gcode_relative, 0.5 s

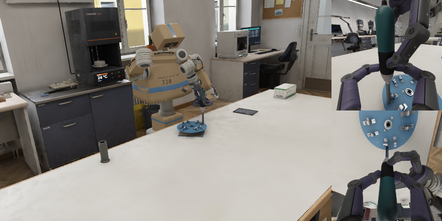R 455 -81 182, 12 37 -92, -94 34 1, 24, tips 0 -19 145, 0 21 146. L 462 -85 157, 74 -67 0, -67 -74 1, 24, tips 0 21 129, 0 -20 129. Base. Camera 1536 -1216 643, -75 59 -31, 63 77 -7

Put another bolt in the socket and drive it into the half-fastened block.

T1 G91 G1 X-0.4 Y0.6 Z-0.5 A0.0 B0.0 C0.0 S9.1
T2 G91 G1 X0.6 Y-0.5 Z-0.6 A0.0 B0.0 C0.0 S9.4
T2 M100 (thumb) 0.0 9.7 6.2
T2 M100 (index) 0.0 -16.8 12.2
